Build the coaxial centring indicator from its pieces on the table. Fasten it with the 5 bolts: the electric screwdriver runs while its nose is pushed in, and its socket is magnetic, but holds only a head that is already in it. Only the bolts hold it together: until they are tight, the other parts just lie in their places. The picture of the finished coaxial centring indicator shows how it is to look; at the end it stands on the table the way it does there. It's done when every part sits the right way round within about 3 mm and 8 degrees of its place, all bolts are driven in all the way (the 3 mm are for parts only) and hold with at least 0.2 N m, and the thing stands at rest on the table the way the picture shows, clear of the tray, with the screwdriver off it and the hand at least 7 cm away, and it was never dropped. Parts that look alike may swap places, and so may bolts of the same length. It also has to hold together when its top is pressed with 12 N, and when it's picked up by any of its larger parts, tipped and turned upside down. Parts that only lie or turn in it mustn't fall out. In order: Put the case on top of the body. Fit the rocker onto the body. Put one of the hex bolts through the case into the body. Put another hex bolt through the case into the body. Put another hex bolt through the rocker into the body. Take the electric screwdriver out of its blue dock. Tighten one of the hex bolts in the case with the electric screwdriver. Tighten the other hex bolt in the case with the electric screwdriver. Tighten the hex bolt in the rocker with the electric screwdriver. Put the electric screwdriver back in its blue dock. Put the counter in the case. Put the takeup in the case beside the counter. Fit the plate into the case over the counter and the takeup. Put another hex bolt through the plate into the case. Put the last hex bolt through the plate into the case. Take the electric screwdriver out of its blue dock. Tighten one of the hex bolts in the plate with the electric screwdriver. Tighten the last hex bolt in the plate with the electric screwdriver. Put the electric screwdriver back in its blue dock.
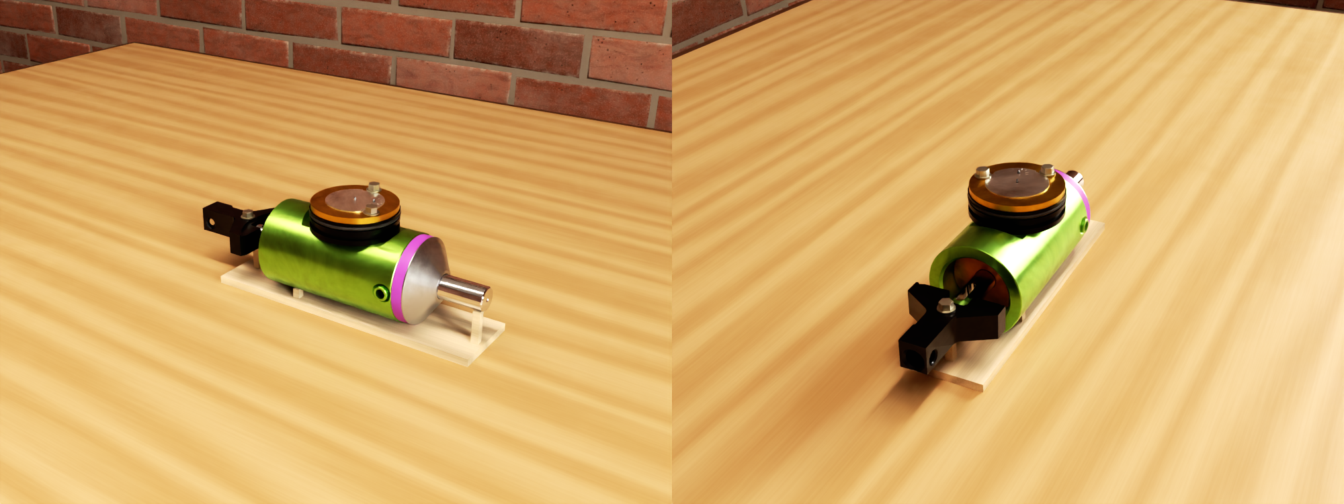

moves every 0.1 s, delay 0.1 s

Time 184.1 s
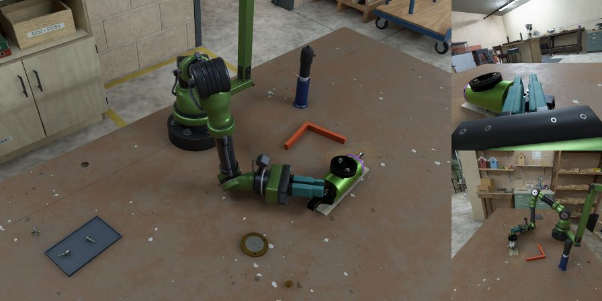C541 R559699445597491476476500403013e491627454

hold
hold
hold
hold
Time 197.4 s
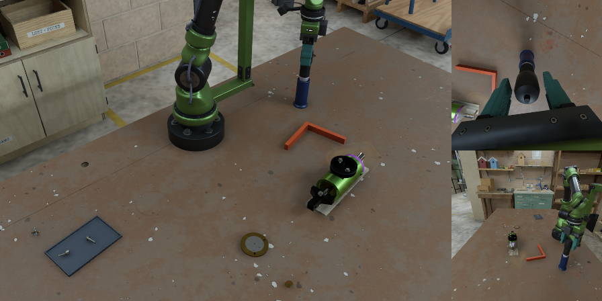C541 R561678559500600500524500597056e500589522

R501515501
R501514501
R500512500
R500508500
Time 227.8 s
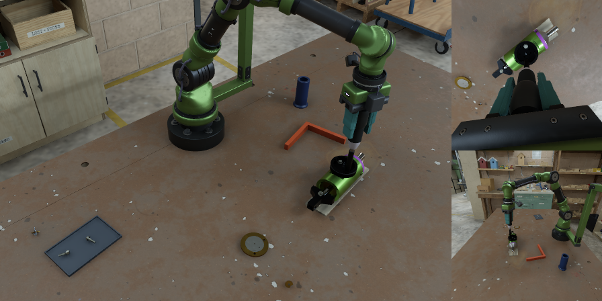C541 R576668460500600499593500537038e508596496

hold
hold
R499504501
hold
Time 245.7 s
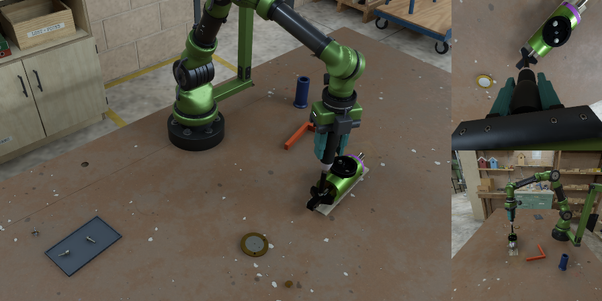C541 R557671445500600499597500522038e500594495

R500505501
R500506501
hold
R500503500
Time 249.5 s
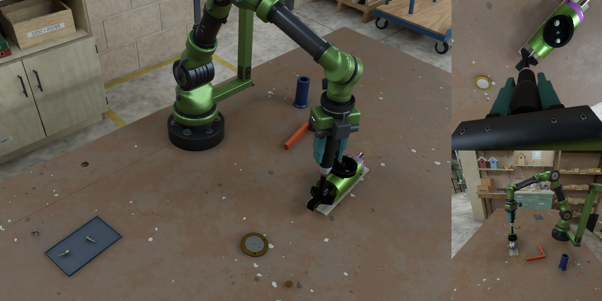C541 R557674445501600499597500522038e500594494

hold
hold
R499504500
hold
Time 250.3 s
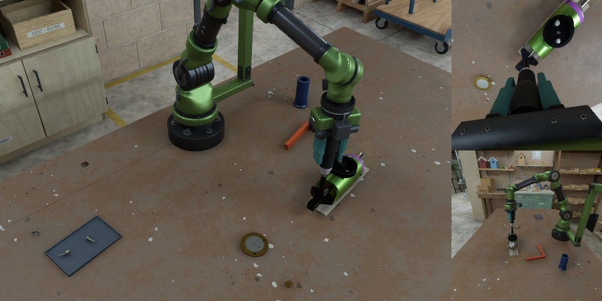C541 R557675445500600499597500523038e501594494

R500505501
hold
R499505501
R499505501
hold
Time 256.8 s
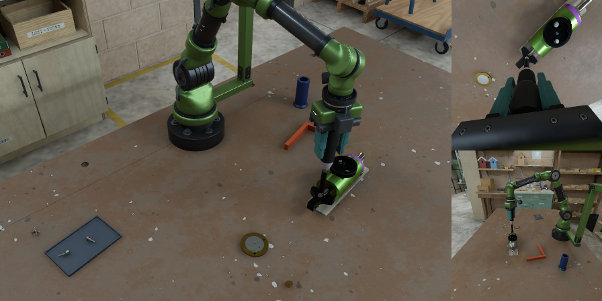C541 R557668446501600499596500528038e500593496

R511481537500488500500
R513481545500485501500
R514482549500483501500
R513485551500483500500
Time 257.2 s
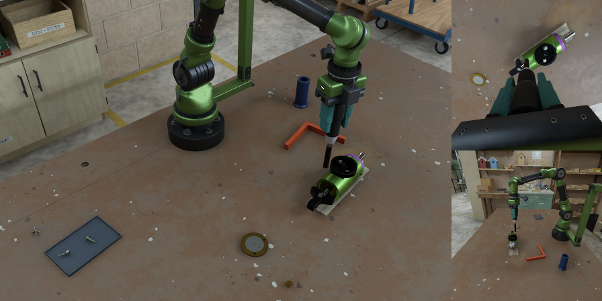C541 R563661464500600499588501547038e497590504

R512487551501484500500
R512488551501485500500
R511490551500485500500
R510492552500485500500
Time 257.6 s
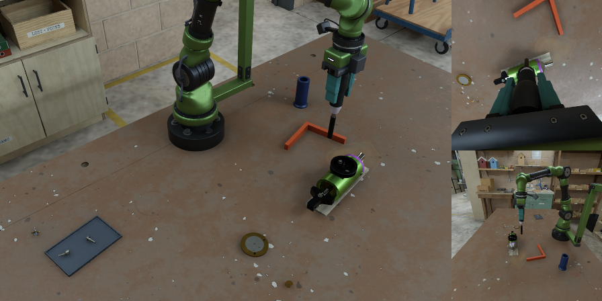C541 R568656486501600499575500566038e494588511

R509492552500485500500
R508492552500486500500
R507493552501486500500
R505494553501485501500
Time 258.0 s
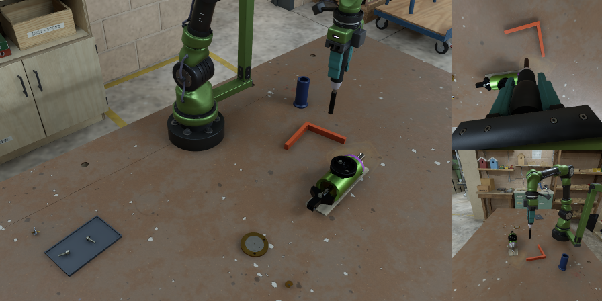C541 R571653508501600499559500581038e494588515

R502495553500485501500
R498497554500485500500
R495499554501485500500
R491501553501484500500
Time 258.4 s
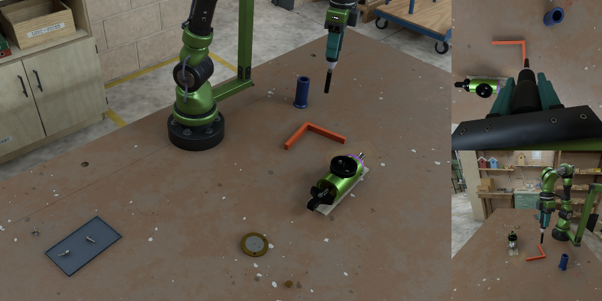C541 R571652531500600499540501592038e494588518

R487502551500485500500
R483502550500485500500
R482504546500486500500
R484508539501488500500
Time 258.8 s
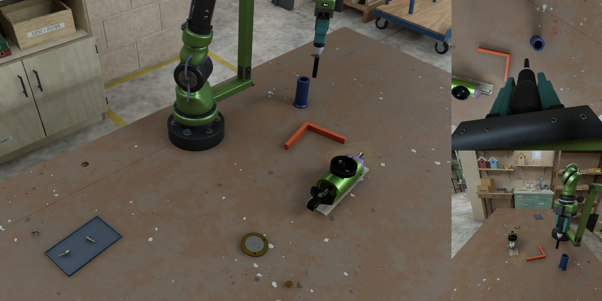C541 R564654552500600499518501598038e493587522

R489513526501492500500
R494517512
R498518503500499500500
R500516500
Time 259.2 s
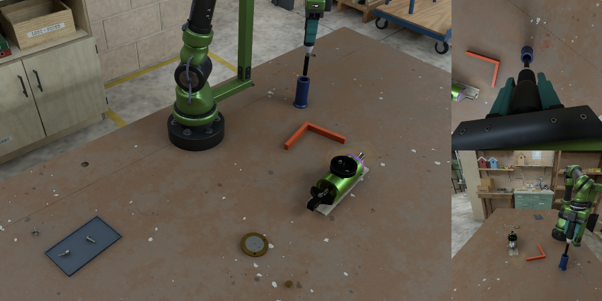C541 R561661559500600499511501599038e494588522

R500516500
R500519500
R501523500
R500528500e513504495
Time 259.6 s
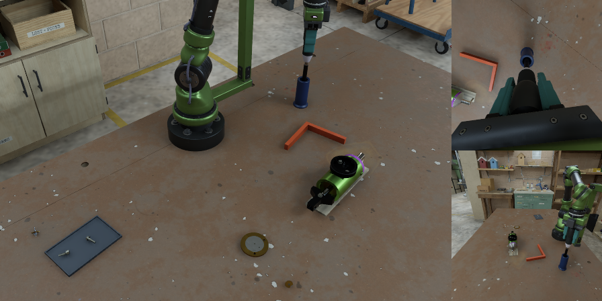C541 R561669559500600499511501599038e497588522

R499530500
R499527500
R499521500
R499515500
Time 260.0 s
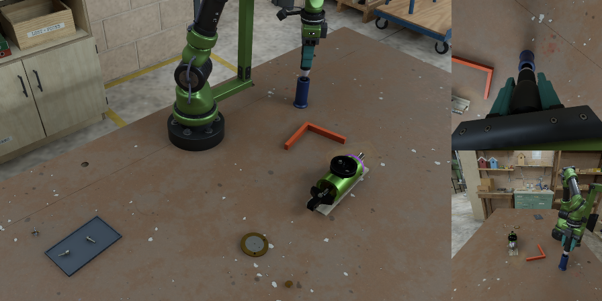C541 R561681559500600499511501599038e503590520

R499510501
R500507501
R500504500
R500502500
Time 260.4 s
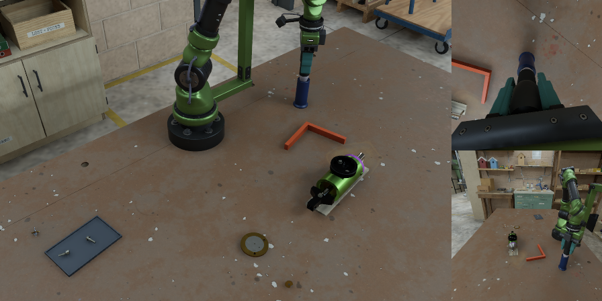C541 R561685559500600499511501599038e505591520

hold
R500500500
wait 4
R500500500500500500516
hold
hold
hold
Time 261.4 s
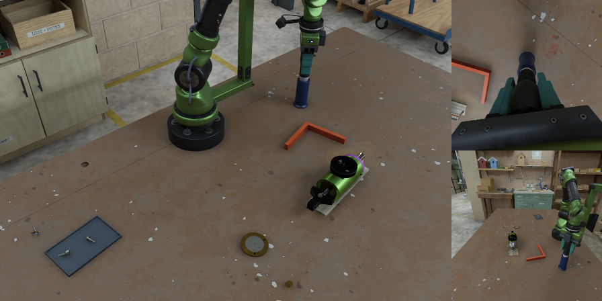C541 R561685559500600499511501599038e505591520

hold
hold
hold
hold
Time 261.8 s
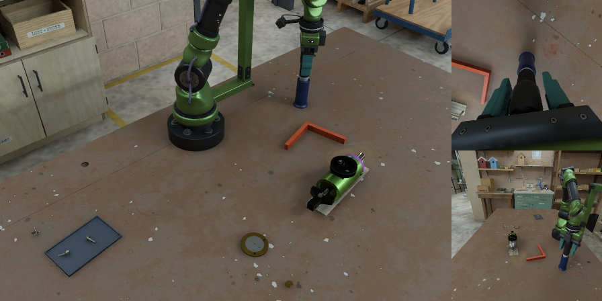C541 R561685559500600499511501599054e505591520

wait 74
R500495500
R500486500
R500475500
R500466499
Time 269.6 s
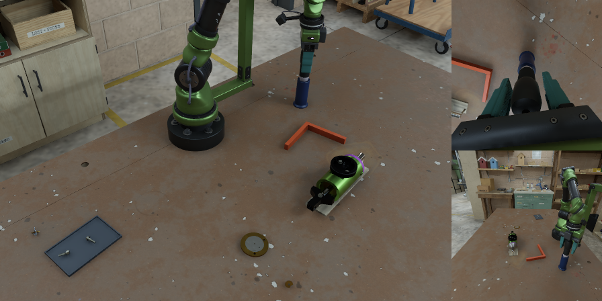C541 R561680559500600499511501599054e502590520

R502460495500501500500
R505459489500503501480
R511470476500508501500
R517486460500513500500
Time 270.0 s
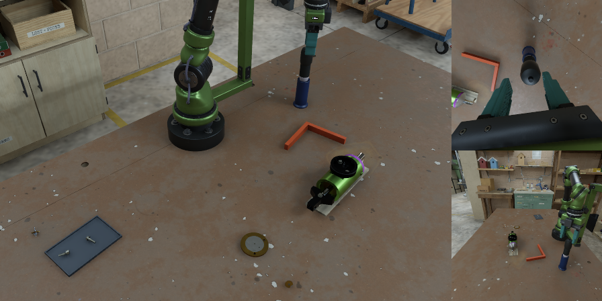C541 R563664554500600500516500599054e495588521

R520497450500516500500
R520500447500517500500
R516502446500517500500
R511504446500517500500
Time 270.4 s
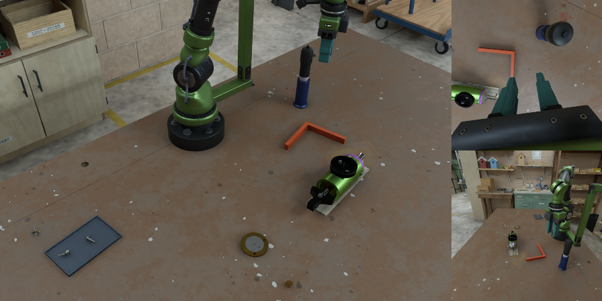C541 R571663532500600500540500592034e497588517

R505505446499517500500
R500504446499517500500
R495505445500517500500
R490507445500517500500
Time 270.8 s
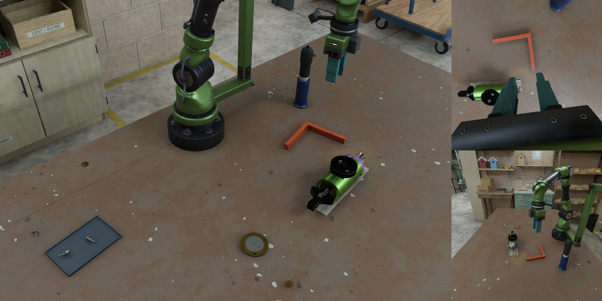C541 R571665509500600500561500579034e496588513

R486509445499517500500
R484510447499516500500
R482510448500516500500
R479510449500517500500
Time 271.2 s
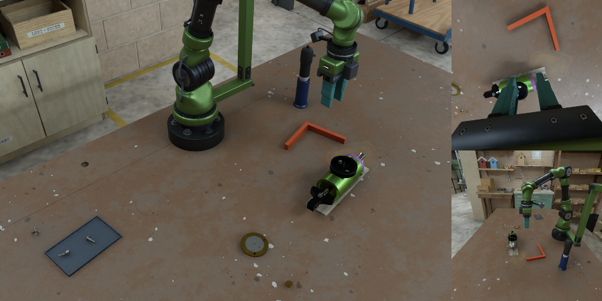C541 R565669486500600500579500562034e494588510

R477510451500517500500
R476509453499517500500
R473509455499517500500
R469510457500517500500
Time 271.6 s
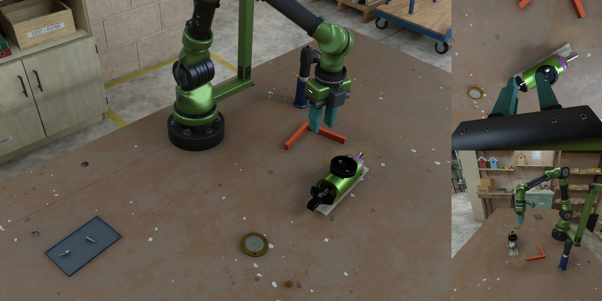C541 R554673466500600500592500540034e493589506

R465511459500516500500
R461511461500516501500
R459510463500516501500
R456509465499516500500
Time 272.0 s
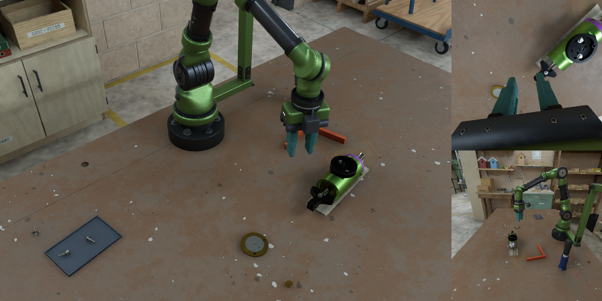C541 R538678449500600501599500517034e491589502

R454509468499516500500
R453509471500517500500
R453509473500517500500
R452508474500516500500
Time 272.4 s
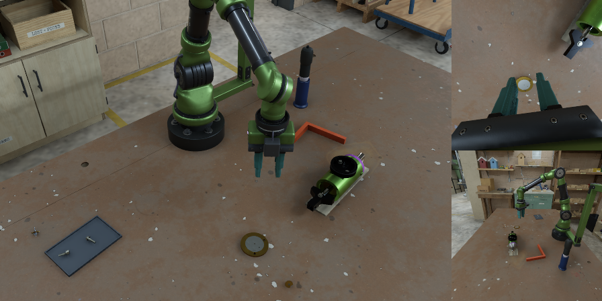C541 R518682436500600500600500492034e488590499

R450509477500516501500
R449510480500516501500
R449510484499517500500
R448509488499517500500
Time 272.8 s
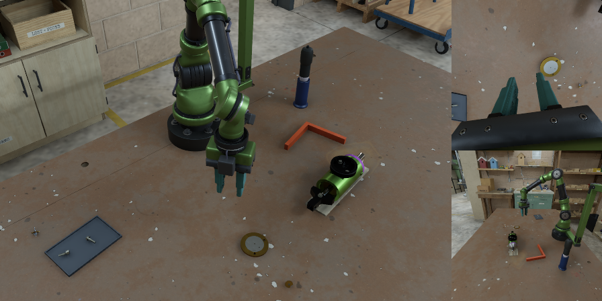C541 R497686428500600500595500468034e485591495

R446508492500516500500
R445509494500515501500
R445509496500516501500
R445508497500516500500e484504491
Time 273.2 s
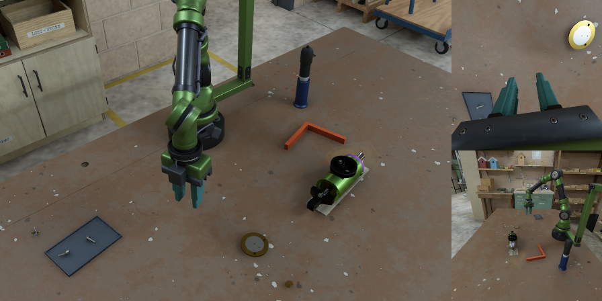C541 R473689425500600500585500447034e480592491

R445507497500515500500
R446508498500514500500
R447510499500514500500
R447511501500514500500
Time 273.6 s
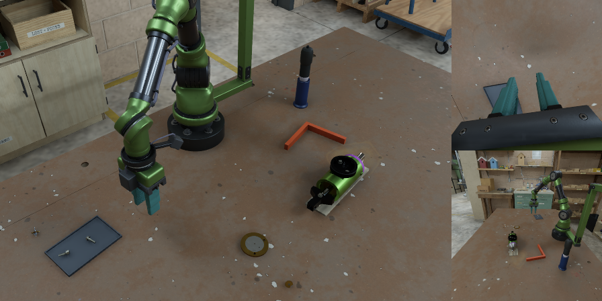C541 R450693424501600500571500430034e473595486

R447511500500514501500
R445511499500513501500
R445511498500512500500
R445512499499512500500e485519477
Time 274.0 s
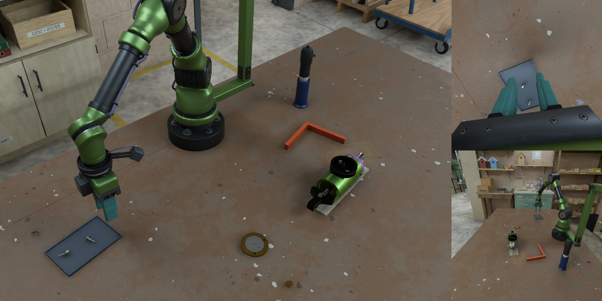C541 R427698424501600501556500417034e465600478

R446512499499512501500e490523473
R447511499500511501500e489527472
R446511499500511500500e484532472
R445512500500511500500e480536473
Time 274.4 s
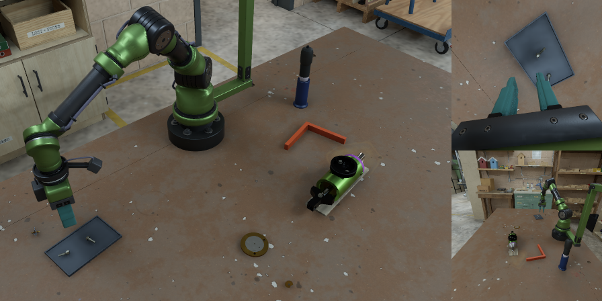C541 R404703424501600501541500409034e459612466

R448513499500510501500e478538477
R455516499499509501500e478538481
R468516499499506501500
R482513500500504500500e490521492
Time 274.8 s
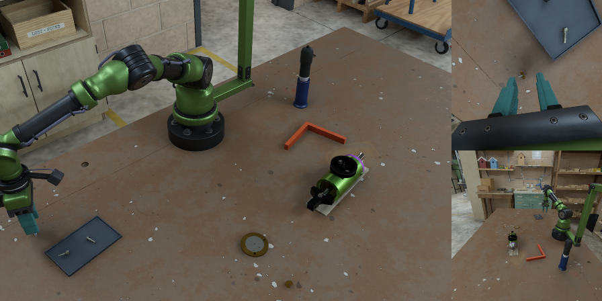C541 R385709424500600500530500404034e450627459

R492509499
R496506499e501508495
hold
R500501500e504503496
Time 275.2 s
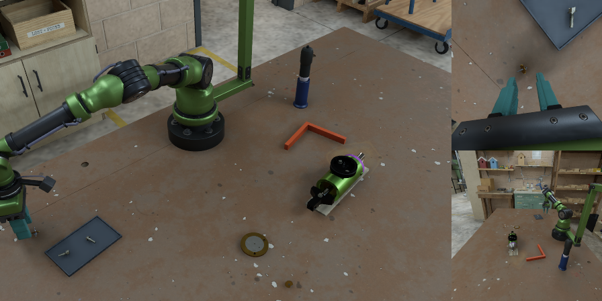C541 R383711423500600500528500404034e449632457

hold
hold
hold
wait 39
R500493500500499500500e504500498
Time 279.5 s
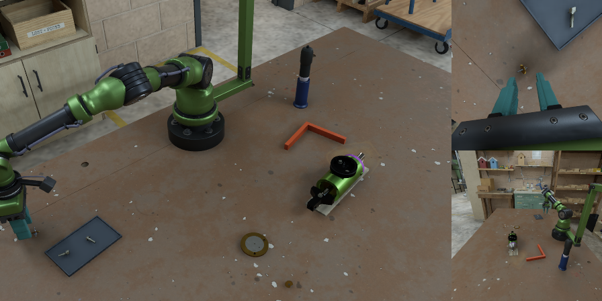C541 R383712423500600500528500404034e449632456

R501485500500497500500
R501481499500490500500e505494501
R502481499500481500500
R503487498500473500500e503495501
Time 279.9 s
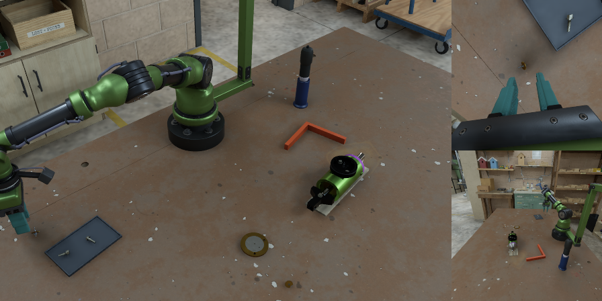C541 R383705423500600500542500409034e451630457

R503495498500469500500
R503501498500468500500e501498501
R503503499500467500500e502500499
R504504498500467499500
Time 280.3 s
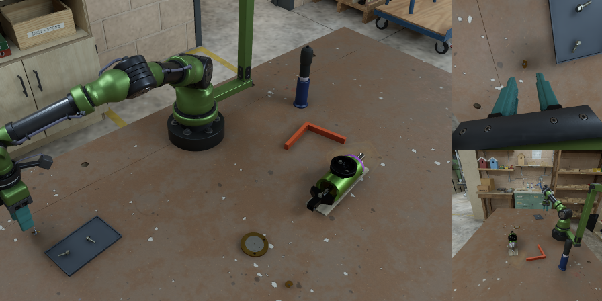C541 R385704422500600500579500438034e452629457

R504505499500467499500e500498501
R503505498500467500500e502501499
R504505497500467500500
R503507498500470500500e501501499
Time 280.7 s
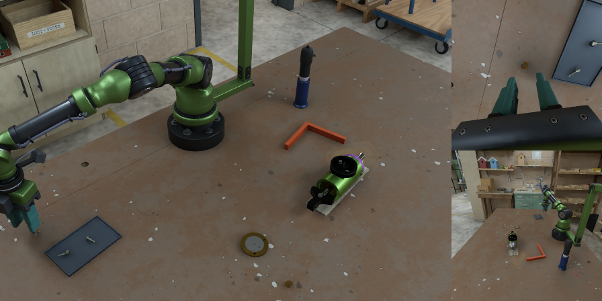C541 R386706421500600500598500482034e452628457

R502508499500474500500e503504497
R502510499500482500500
R501510500500490500500
R501508500500495500500
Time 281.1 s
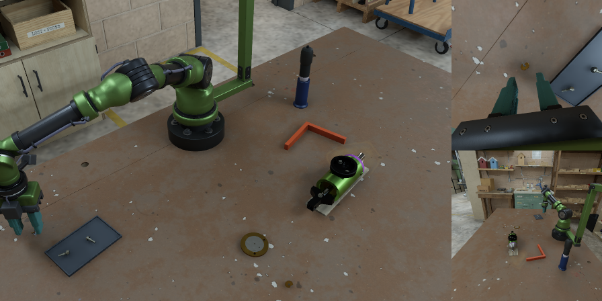C541 R387710421500600500599500510034e453630456

R501505500
R500503500
R500502500
hold
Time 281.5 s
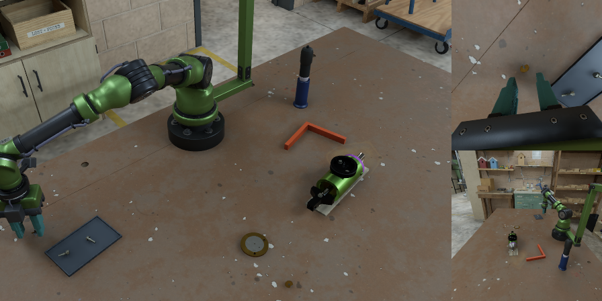C541 R387711421500600500599500512034e453630456

hold
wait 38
R500495500500501500500
R500487501499502500476
R499481502497509502500
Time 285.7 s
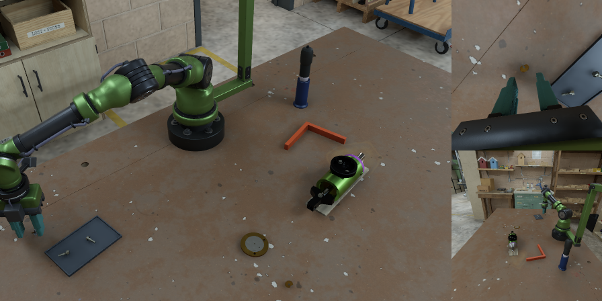C541 R387709421500600499599500510034e453629456

R498481503494518503500e514487502
R498487503491526503500
R498496504489531503500
R498502504487532503500
